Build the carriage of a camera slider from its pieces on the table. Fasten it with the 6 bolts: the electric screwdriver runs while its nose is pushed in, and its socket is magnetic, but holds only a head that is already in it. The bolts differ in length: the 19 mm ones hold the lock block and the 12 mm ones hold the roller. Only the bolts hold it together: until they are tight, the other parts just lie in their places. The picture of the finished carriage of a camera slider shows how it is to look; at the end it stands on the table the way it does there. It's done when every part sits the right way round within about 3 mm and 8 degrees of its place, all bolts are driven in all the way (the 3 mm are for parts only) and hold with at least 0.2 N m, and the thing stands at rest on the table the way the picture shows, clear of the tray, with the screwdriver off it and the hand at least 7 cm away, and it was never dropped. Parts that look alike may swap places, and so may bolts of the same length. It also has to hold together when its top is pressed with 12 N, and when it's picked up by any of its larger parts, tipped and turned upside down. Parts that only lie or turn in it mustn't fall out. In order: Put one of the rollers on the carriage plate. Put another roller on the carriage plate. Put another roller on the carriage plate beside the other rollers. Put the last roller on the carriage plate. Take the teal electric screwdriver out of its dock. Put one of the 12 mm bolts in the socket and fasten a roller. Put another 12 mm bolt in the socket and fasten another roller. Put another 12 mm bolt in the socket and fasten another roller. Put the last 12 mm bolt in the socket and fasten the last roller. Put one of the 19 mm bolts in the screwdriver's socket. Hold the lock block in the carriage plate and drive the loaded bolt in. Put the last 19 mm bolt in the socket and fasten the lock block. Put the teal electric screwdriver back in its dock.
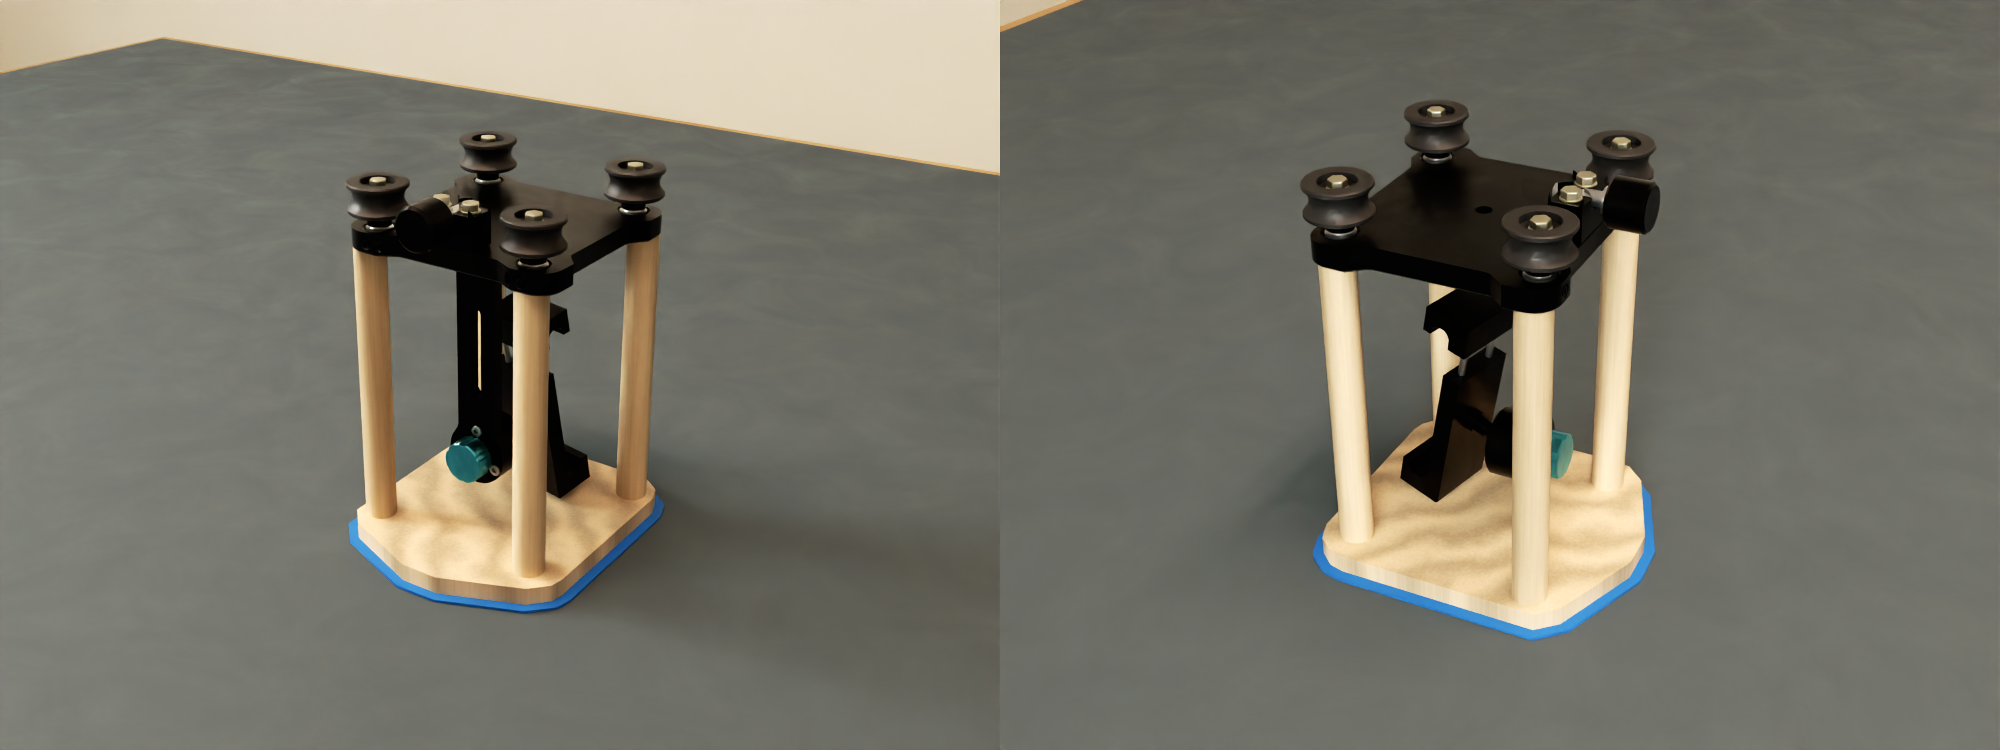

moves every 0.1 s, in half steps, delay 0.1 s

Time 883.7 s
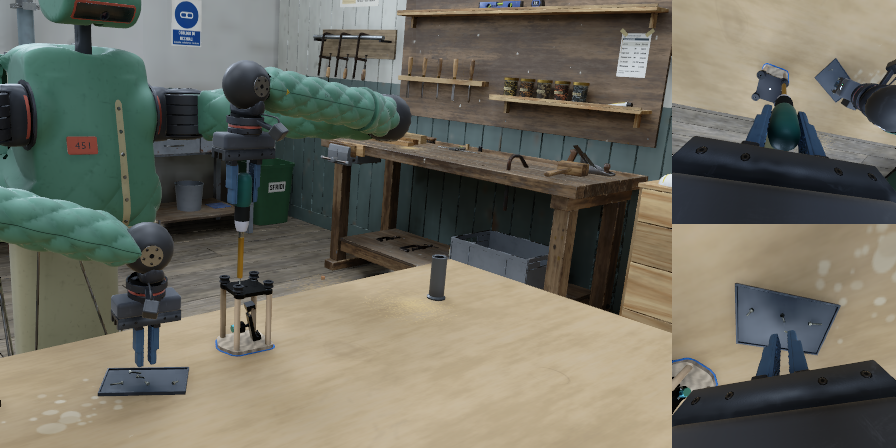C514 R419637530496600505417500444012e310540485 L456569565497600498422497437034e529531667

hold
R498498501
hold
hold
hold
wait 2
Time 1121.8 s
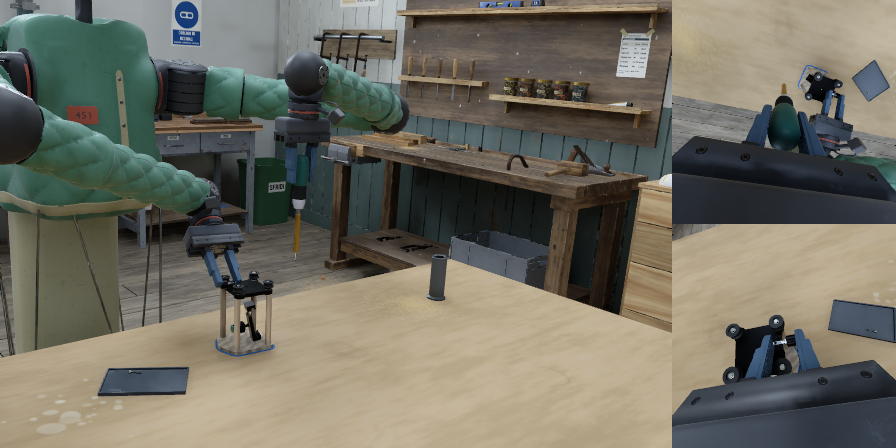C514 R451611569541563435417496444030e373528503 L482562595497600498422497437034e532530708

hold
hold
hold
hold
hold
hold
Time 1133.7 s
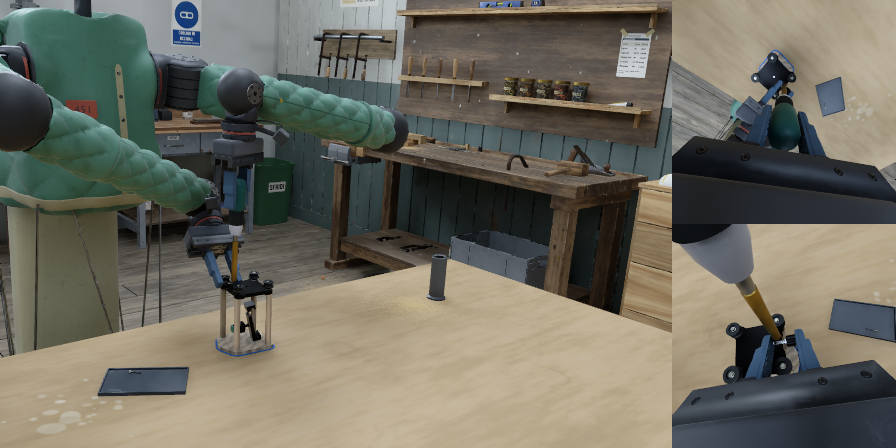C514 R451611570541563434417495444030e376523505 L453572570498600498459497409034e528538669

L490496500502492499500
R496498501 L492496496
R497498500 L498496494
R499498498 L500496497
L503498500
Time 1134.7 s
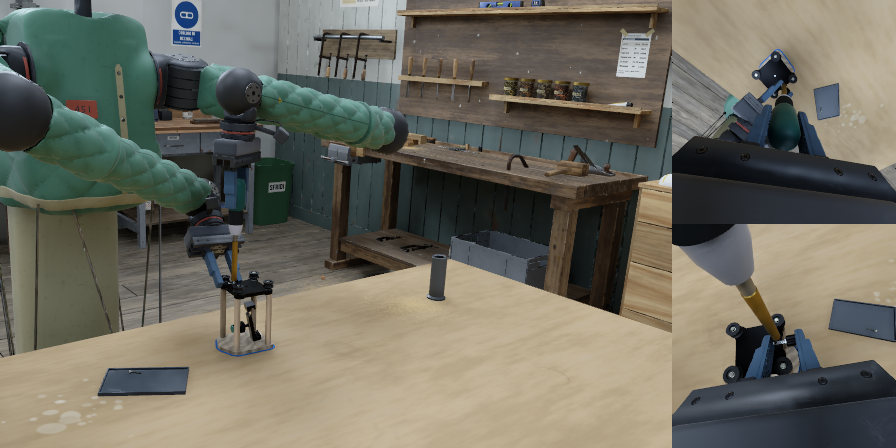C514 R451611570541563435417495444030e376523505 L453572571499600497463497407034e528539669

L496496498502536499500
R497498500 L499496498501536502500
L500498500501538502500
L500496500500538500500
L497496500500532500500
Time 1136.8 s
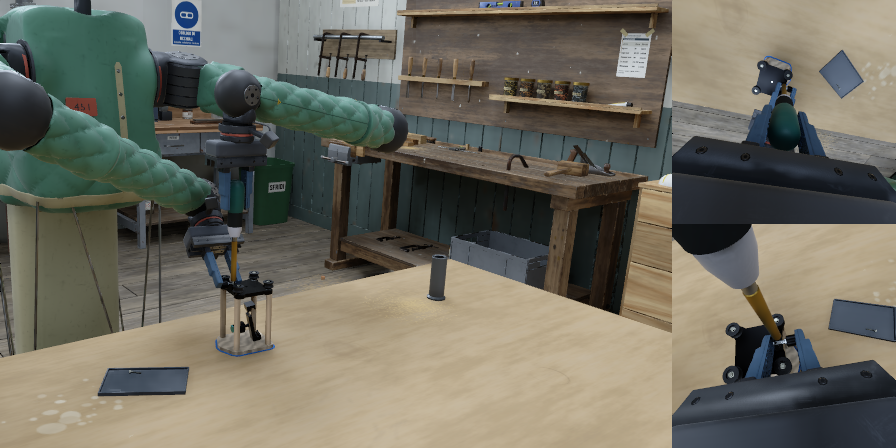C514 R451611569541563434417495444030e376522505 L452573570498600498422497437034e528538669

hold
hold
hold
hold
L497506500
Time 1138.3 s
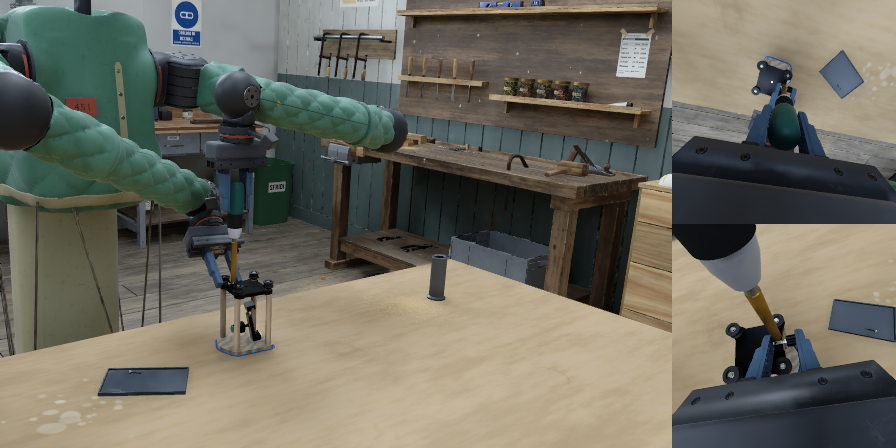C514 R451611569541563434417495444030e376522505 L452573570498600499422497437034e528538668

hold
hold
hold
hold
hold
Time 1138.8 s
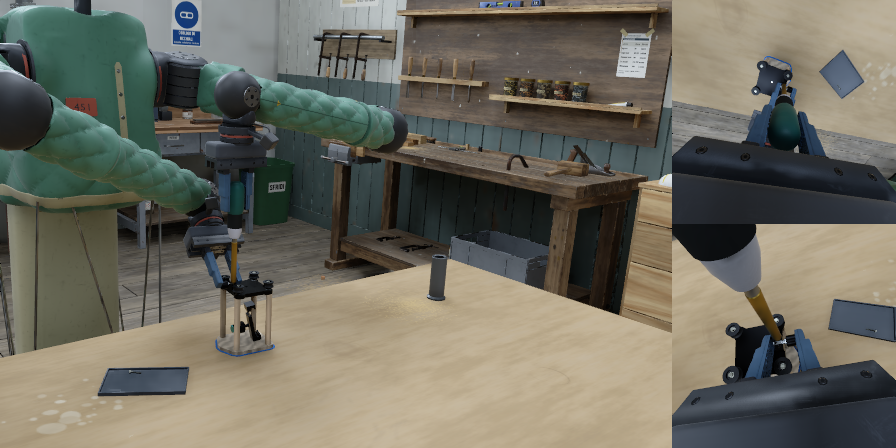C514 R451611569541563434417495444030e376522505 L452573570498600499422497437034e528538668

L497506500
hold
hold
hold
hold
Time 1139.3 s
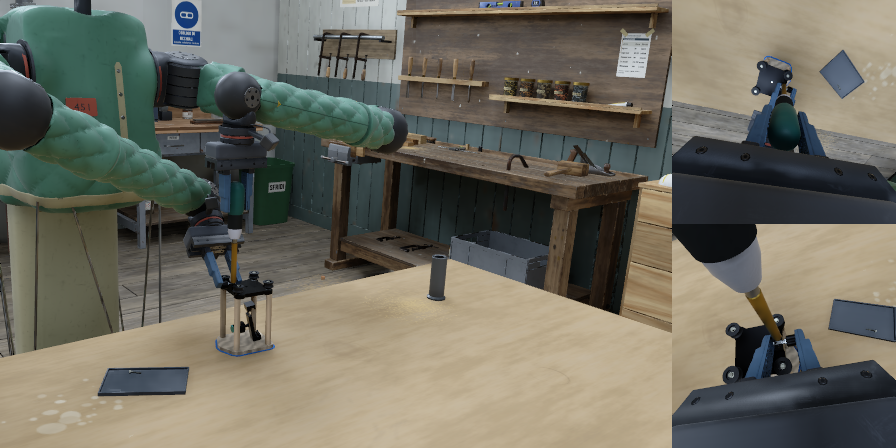C514 R451611569541563434417495444030e376522505 L452574570498600499422497437034e528538668

L497506502
hold
hold
hold
hold
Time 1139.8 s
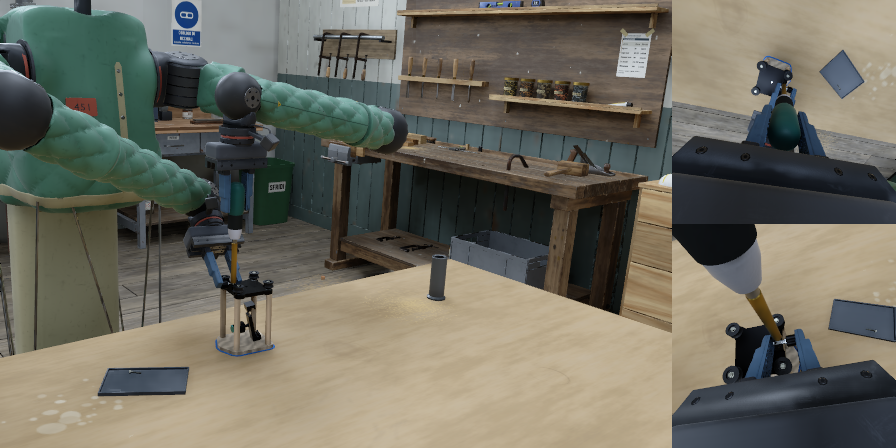C514 R451611569541563434417495444030e376522505 L452574570498600498422497437034e528539669

hold
hold
hold
L496506501
hold
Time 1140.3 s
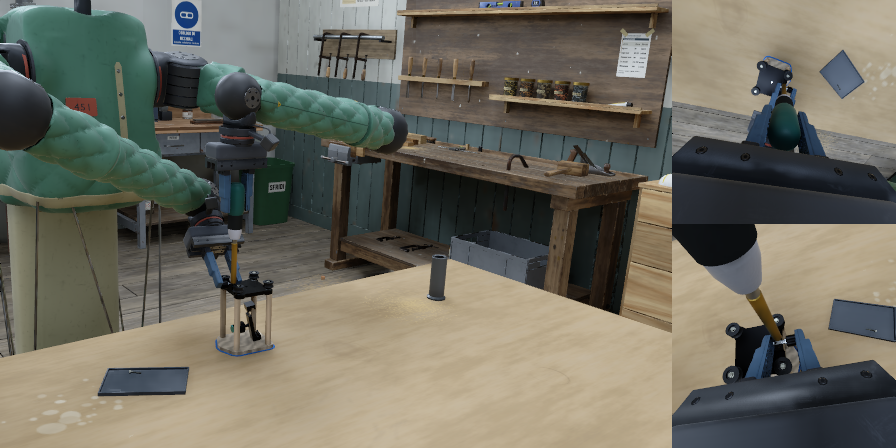C514 R451611569541563434417495444030e376522505 L452574570498600499422497437034e528539669

hold
hold
hold
L497504500
hold
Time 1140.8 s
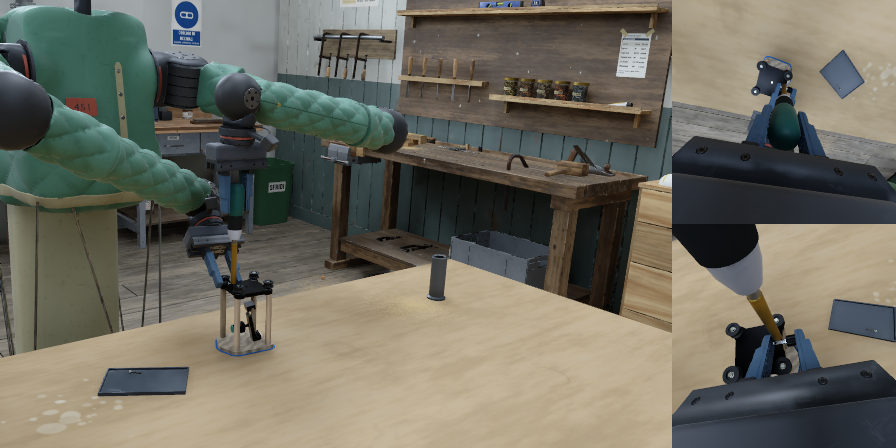C514 R451611569541563434417495444030e376522505 L452574570498600499422497437034e528539668

hold
hold
L497506502
hold
hold
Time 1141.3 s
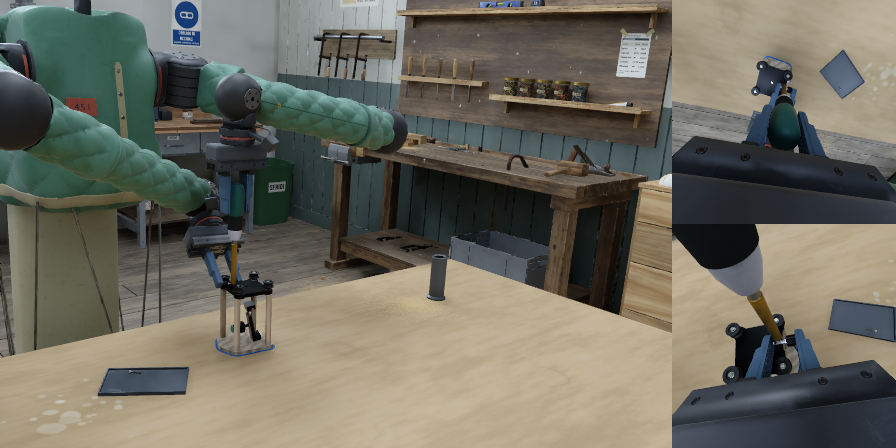C514 R451611569541563434417495444030e376522505 L452574570498600499422497437034e528539668

hold
hold
hold
hold
hold
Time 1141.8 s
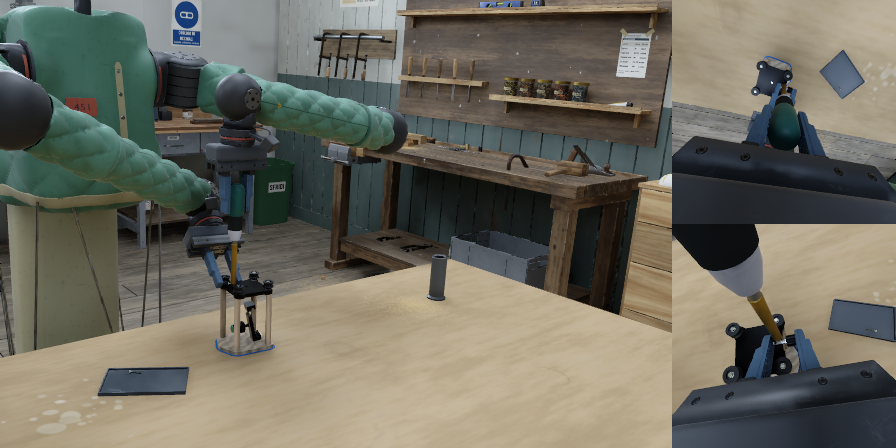C514 R451611569541563434417495444030e376522505 L453574570497600499422497437034e528539669

hold
hold
hold
hold
hold
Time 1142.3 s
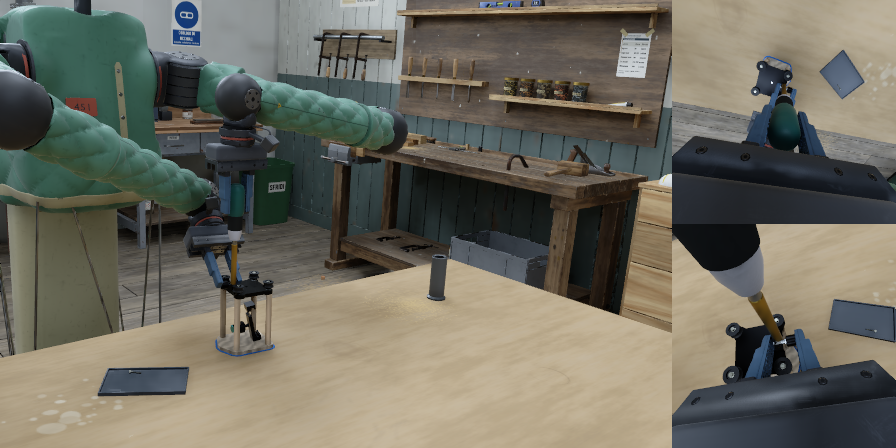C514 R451611569541563434417495444030e376522505 L453574570497600499422497437034e528539669

L497506502
hold
hold
hold
hold
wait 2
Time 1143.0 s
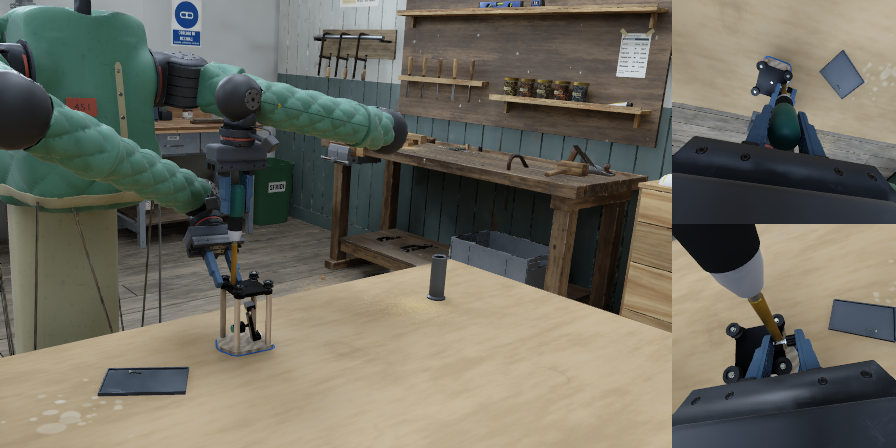C514 R451611569541563434417495444030e376522505 L453575570497600498422497437034e528539669

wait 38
R496498501500500500514
R497500500500500500508
hold
hold
hold
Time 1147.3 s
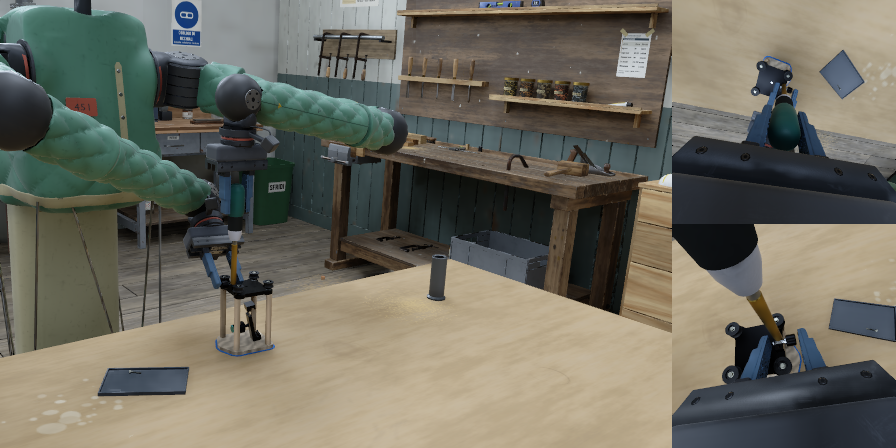C514 R451612570541563434417496444038e376523505 L453575570497600498422497437034e528539669

R497494502
R495492506
R491486512
R489482515
R486478518500498503500
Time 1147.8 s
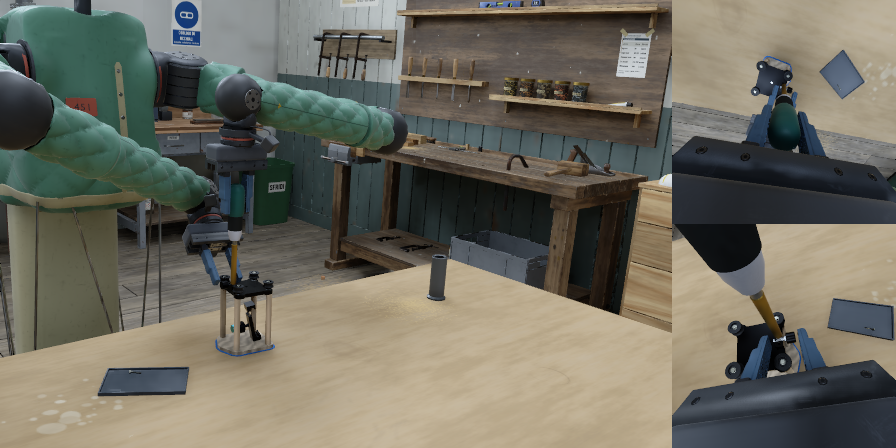C514 R450610571541563434417496444038e376522506 L453575570497600498422497437034e528539669

R481476519499496506471e509470506
R478478511497488512500e509446506 Le499506498
R476484501494480522500
R475492489490468534500
R477488475488458544500e481418494
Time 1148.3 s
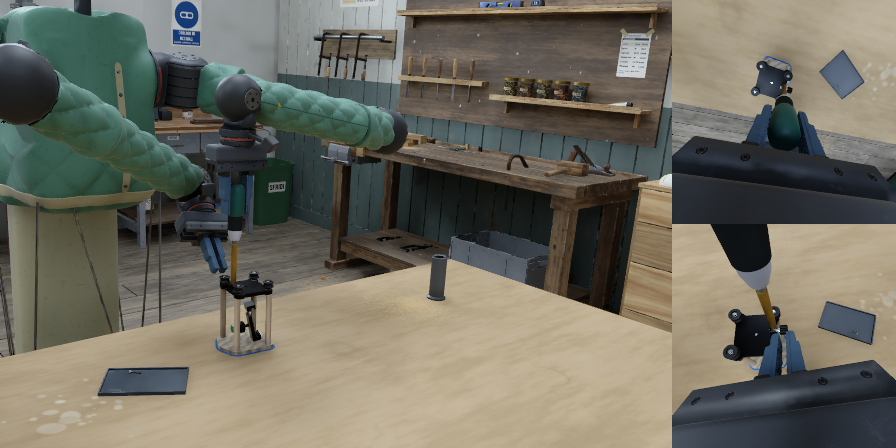C514 R445605574540566437426483435008e378513507 L453575570497600498422497437034e528539669

R473494470486452548500 L496504501
R473494470487448549500e477412499 L497500500502498499500
R473498470487444549500 L497498500500496500500
R475498469487444547500 L498494501500496500500
R475498469488442548500e474420509 L498492501500496500500
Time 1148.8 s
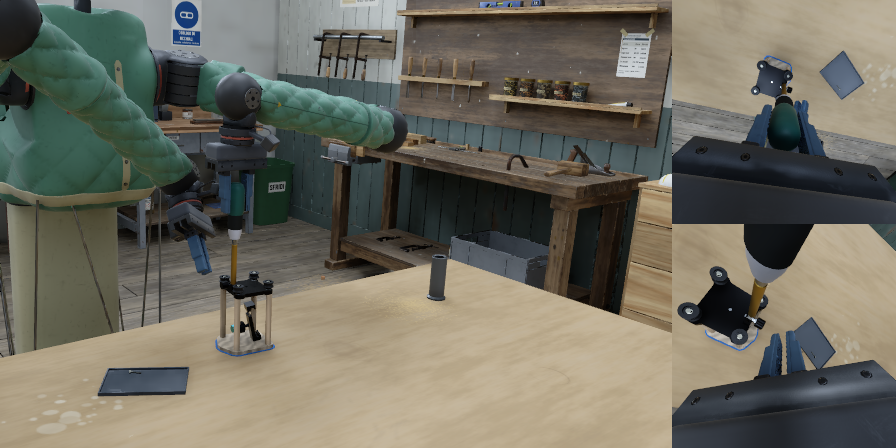C514 R439605565536576446480450416008e373490506 L453574570497600499423497436034e528538669

R472496469489442545500e462444498 L498488501
R472496469490440544500e441482474 L496486501
R474496467491440542500e430510459 L494486499
R474500467490436540500e420536452
R474504472491436539500e421546454 L497496500
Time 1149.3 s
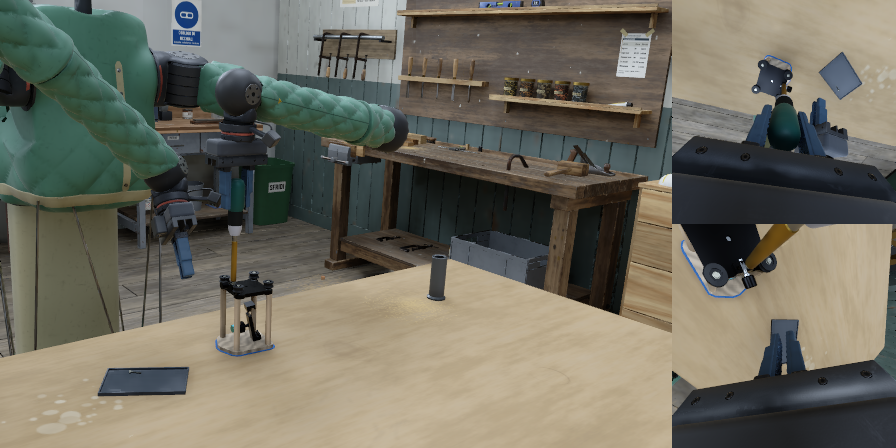C514 R432604556530585456548447430008e360478503 L452572570497600499424497435034e528537668

R477510472493434538500e430540462
R482514476493434535500e447530472
R481524481495432534500e451540474
R481528484495432531500e459540478
R483532483495432531500e460546480
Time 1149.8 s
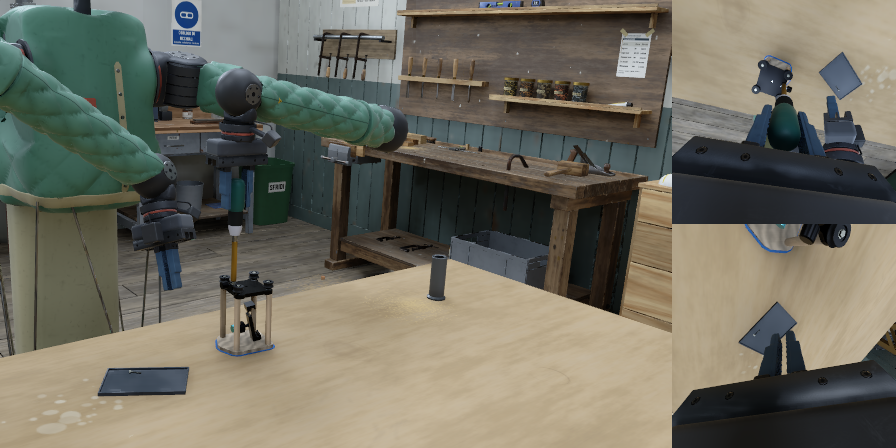C514 R427609549524592468593468479008e343487494 L453572570497600499424497435034e528538669

R483530480496432528500e457554479
R481534481497428527500e460548482
R483530480498428524500e461542484
R485532483499428523500e466544488
R485528483501426522500e470538490
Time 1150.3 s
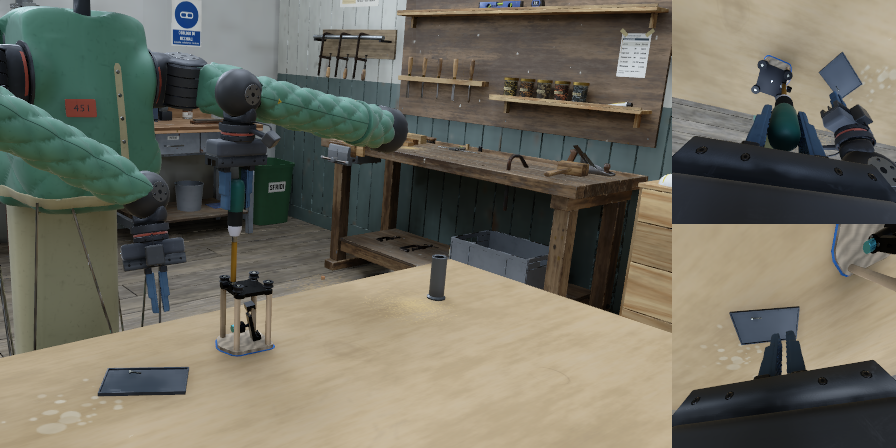C514 R423618544517596479590493543008e331498489 L453572570497600499424497435034e528538668

R485530483501426519500e476532491
R487532485503428518500e480534493
R485534483502428516500
R483532483502426513500e476536495
R487526482505430511500
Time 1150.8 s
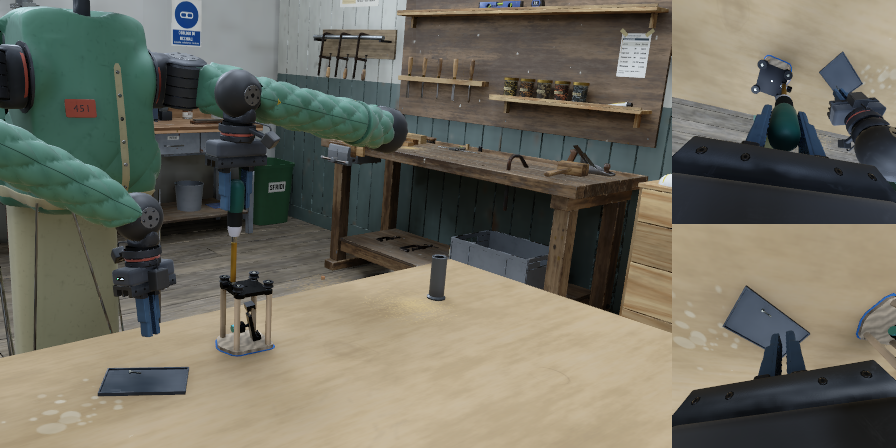C514 R420627540511599490542504591008e324505487 L452572570497600499424497435034e528538669

R484532485507434510500
R491524487504448505500
R491524492502462503500
R495520496502478503500
R496514501
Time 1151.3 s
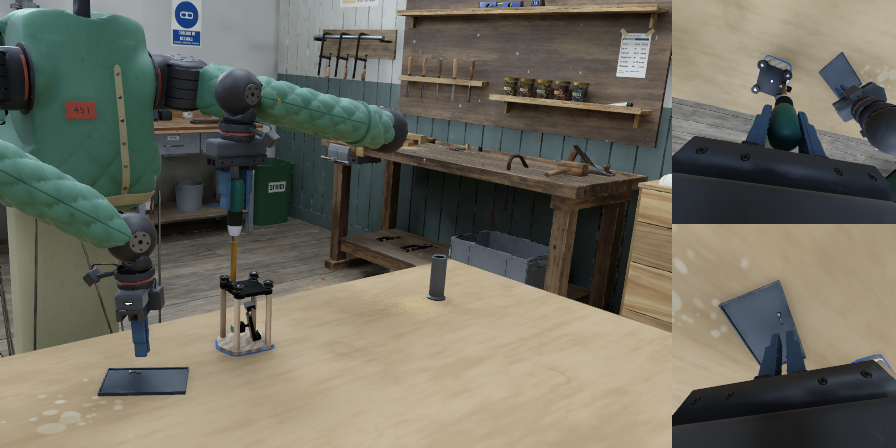C514 R417635536507600499494501600008e321509486 L452572570497600499424497435034e528538668

R497510502500498500500
R498504501
R498500501
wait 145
R498500501
R496502501
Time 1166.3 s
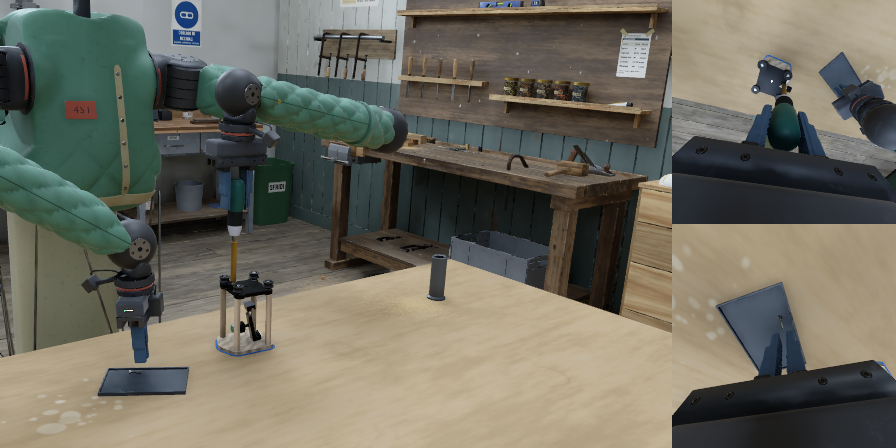C514 R417638536506600500492501600008e322510486 L452572570497600499424497435034e528538668

R496508501
R494512499
R494514499498498501500
R492514499
R492514499
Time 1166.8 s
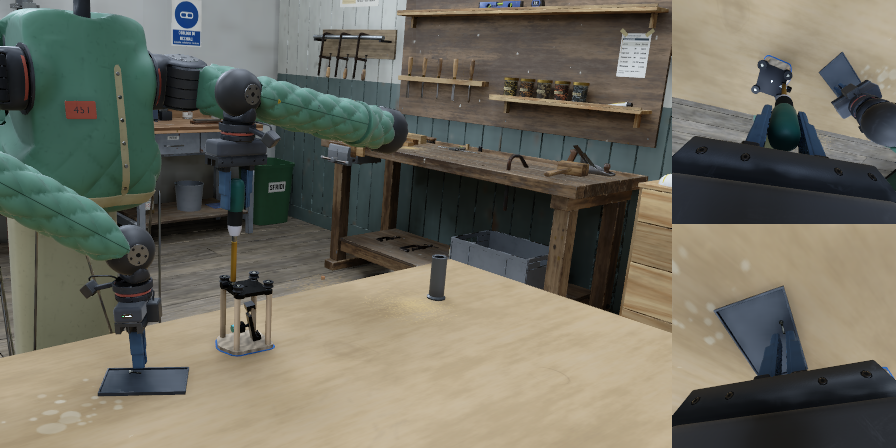C514 R416641536506600500492501600008e322512486 L452572570497600499424497435034e528538668

R493510500
R496504501
hold
hold
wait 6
R500500503502500499500
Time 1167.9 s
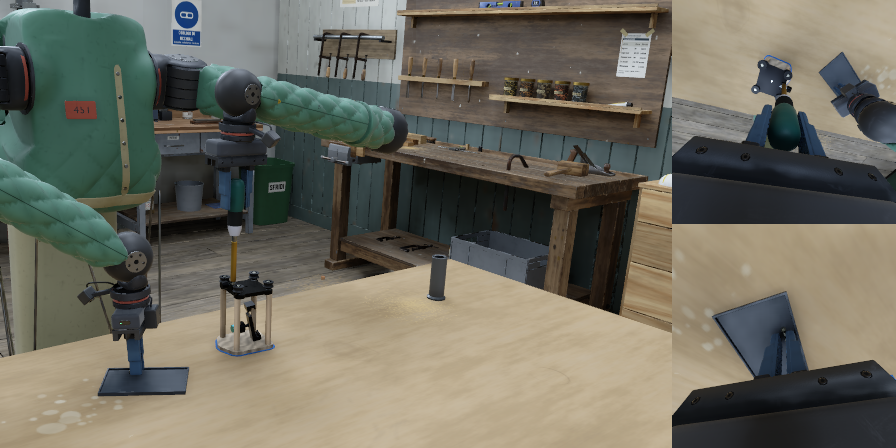C514 R415643535506600499491501600008e322514486 L452572570497600499424497435034e528538668

hold
R497502502
R497502502
R498502501
R500502500
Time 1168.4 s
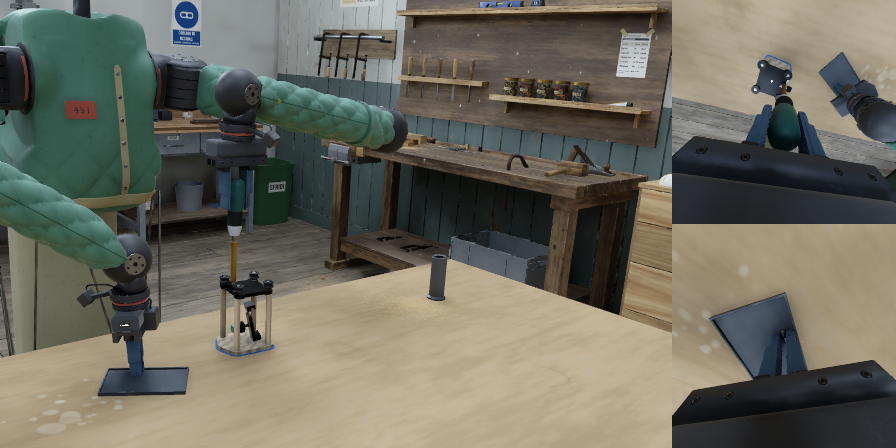C514 R415644536506600500491500600008e321515486 L452572570497600499424497435034e528538668

R498498501
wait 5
R498498501500500500492
hold
hold
hold
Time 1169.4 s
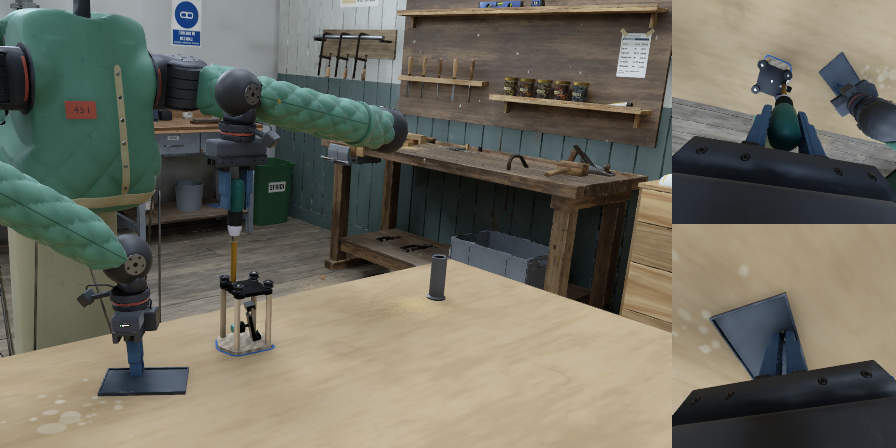C514 R415644536506600500492500600002e321515486 L452572570497600499424497435034e528538668

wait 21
R500496503
R498492501
R500486500
R498482501
R500478503500504497500
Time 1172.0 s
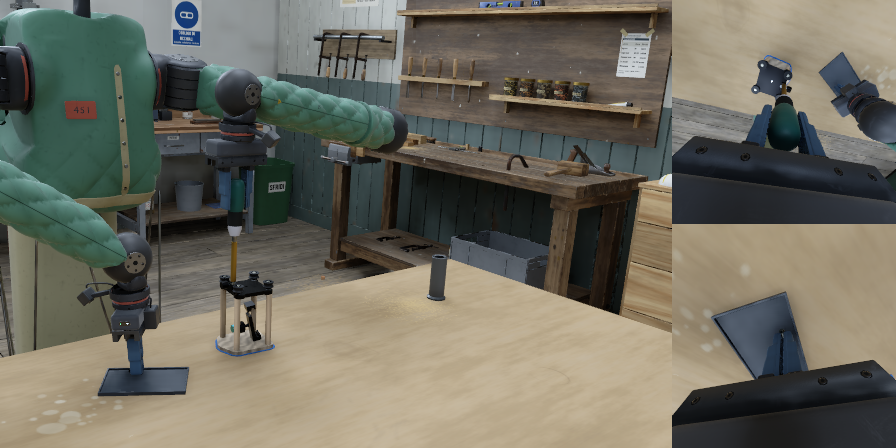C514 R415643535506600500492500600002e321514486 L452572570497600499424497435034e528538668

R502474503504510495500
R504470505510522493500
R505470506516534488500
R508472507525546484500
R512470506533556481500e433534497
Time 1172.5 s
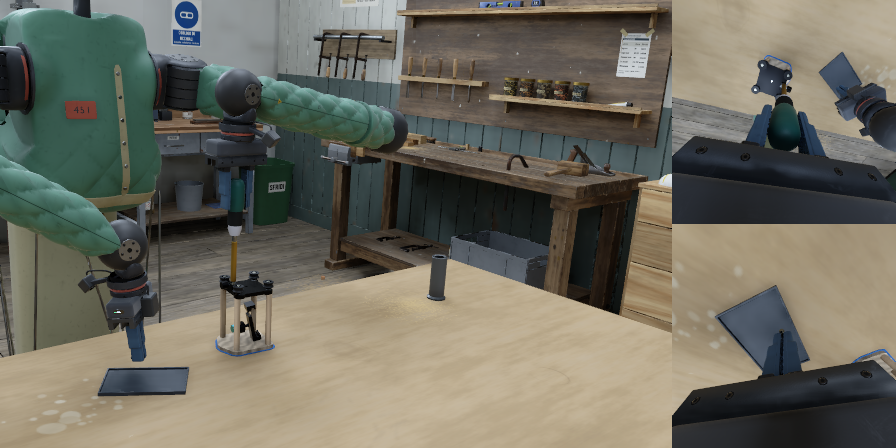C514 R416637536512599505507494600002e313514485 L453572570497600499424497435034e528538668

R515470507539562482500
R514470509543562484500
R513472508545560487500
R515472507548558492500e449538505 L500494503
R516472508552558494500 L500490503
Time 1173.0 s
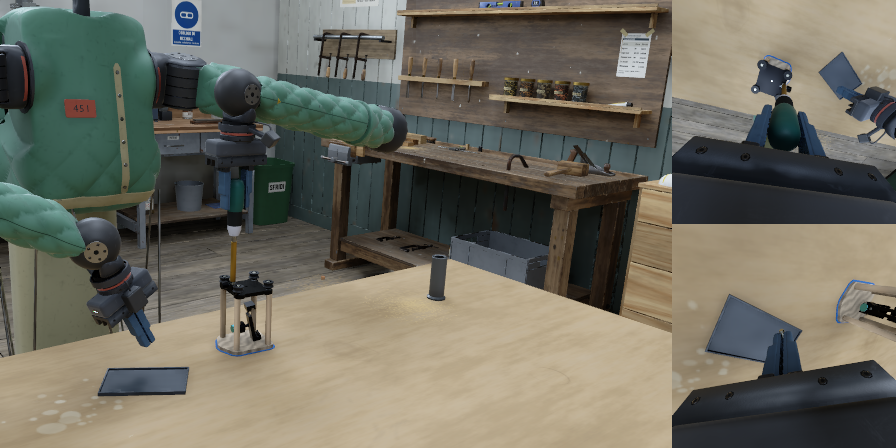C514 R420629538535590527554457573002e293523485 L452572570497600499424497435034e528538668

R517470510555556494500 L501488504
R515470511558550497500 L497486500
R515470511560548501500 L490482490
R514470509561546502500 L478478474
R514472509562542504500 L465478459500502500500e488470439
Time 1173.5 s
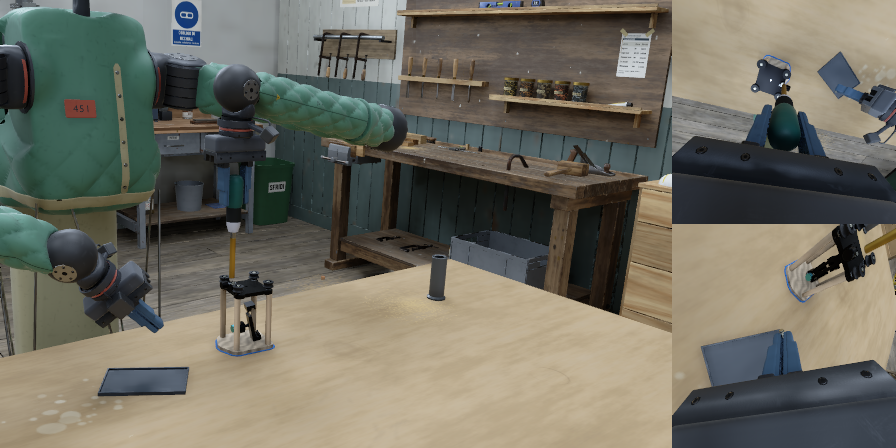C514 R424622539554572544574435515002e280533487 L452570569497600499424497435034e528537666

R514472509568538507500 L451476444e484454420
R514470512570534508500e475582521 L442474431500502500500
R513470511570530508500 L439478431500504500500
R517466510572526509500 L442478431
R517474513568520512500 L451488444497502500500
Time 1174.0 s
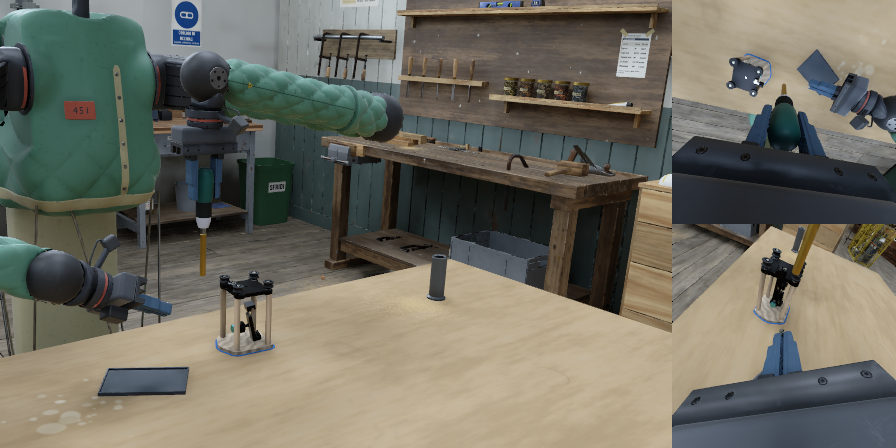C514 R428614541570541559571456446002e271549492 L439564552497600500423498437034e522529645

R514474512559514509500 L467492462
R509480513546510506500e503548515 L483498480
R507486510531506505500 L494502495
R505492506517502503500 L500504503
hold
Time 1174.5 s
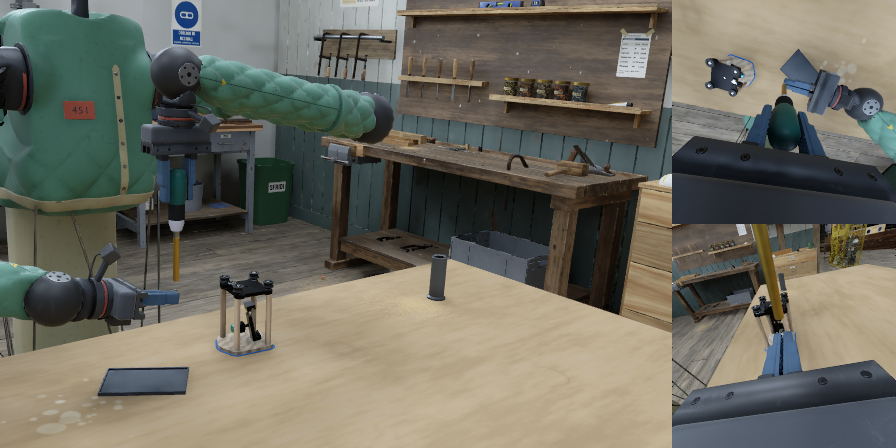C514 R432609543576516564565496424002e269563497 L430564542498600499422497437034e516529633

R500498503503500500500 L498500504
hold
L500496503
R500496503
hold
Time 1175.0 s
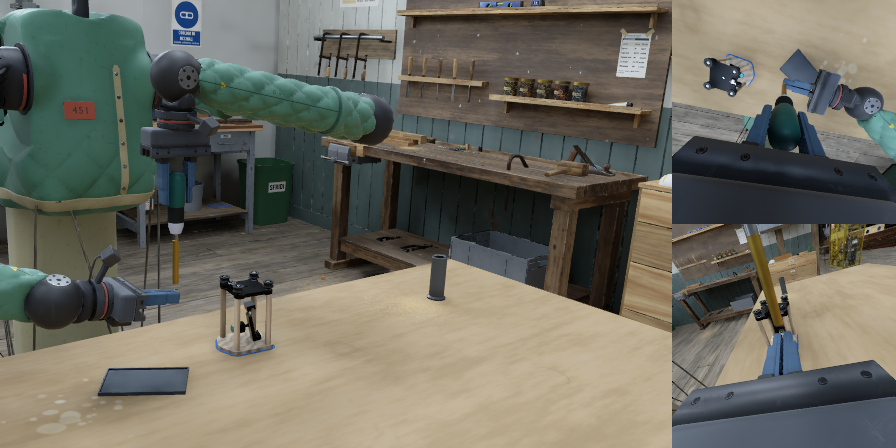C514 R432609543576514564565499424002e269564497 L430565542498600499422497437034e516530633

hold
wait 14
L500498503
L501502504
L502504503
L502502503
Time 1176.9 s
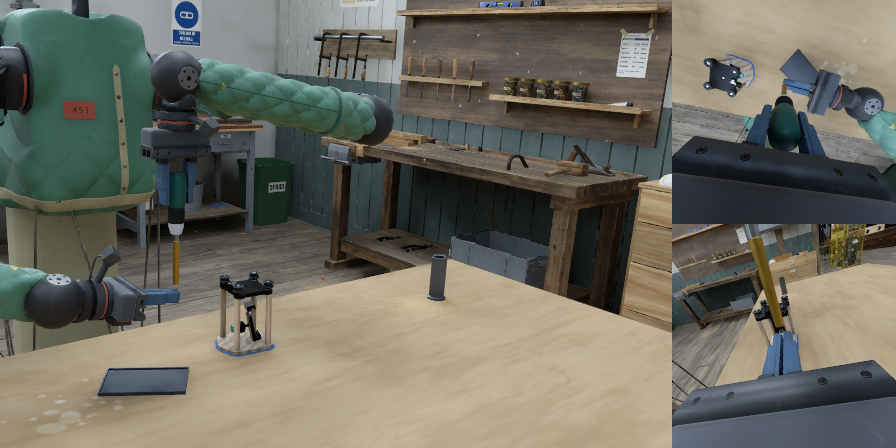C514 R432608543576514564565499424002e269564497 L430565542498600499422497437034e516530633

L500500503
L500500503
L500500503
L501500504
hold
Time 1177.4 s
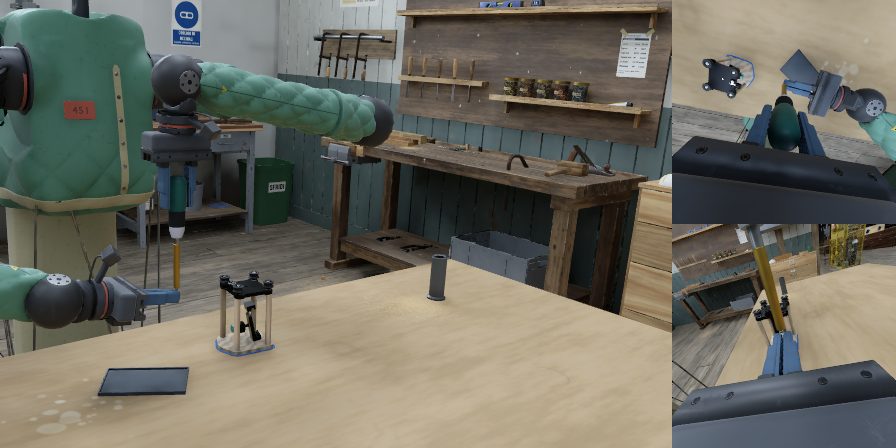C514 R432608543576514564565499424002e269564497 L430567542498600499422497437034e516531634

L500498503
L500500503
L500502503
L500494503
hold
